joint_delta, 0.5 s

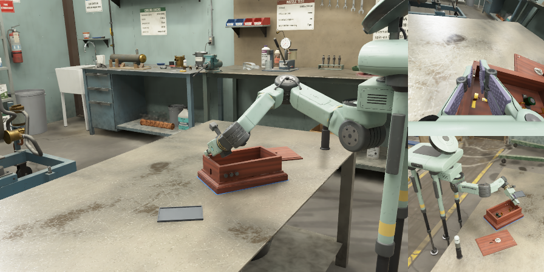R joints 27 108 -100 121 -130 107 109, 760 104 889, 74 -46 -48, -41 -89 22, 14. Torso joints 587. Base. Camera -55 1309 1359, 55 -79 -27, -82 -57 -3

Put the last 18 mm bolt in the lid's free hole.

R459518432497479513700500
